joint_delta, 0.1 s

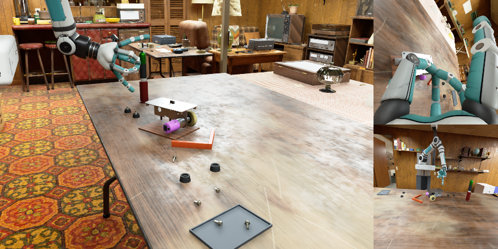R joints -53 44 118 -101 67 -112, 545 272 234, 90 -31 -31, -31 -95 6, 4, tips 0 -11 132, 100 -32 139, 5 6 132, -7 9 133, -100 -33 139. Torso joints 755. Base. Camera 230 -858 437, 38 86 -35, 92 -40 0

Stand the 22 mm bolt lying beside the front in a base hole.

R499565486435527470497t500501500i500500500m499500500r502498499l500500500 B500500500
